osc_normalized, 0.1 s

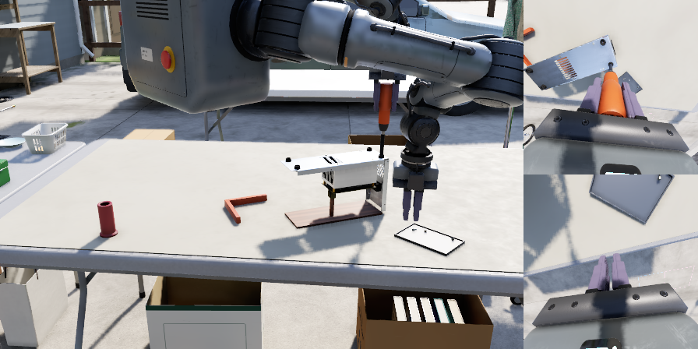R 401 -249 121, 0 0 -100, 67 -75 0, 12. L 550 -25 314, -1 0 -100, 67 -74 0, 35. Base. Camera -522 -924 642, 55 75 -36, 80 -60 -2

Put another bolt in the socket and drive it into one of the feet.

[0.000, 0.000, 0.000, 0.000, 0.000, 0.000, 0.75, 0.000, 0.000, 0.000, 0.000, 0.000, 0.000, 0.48, 0.000, 0.000, 0.000]
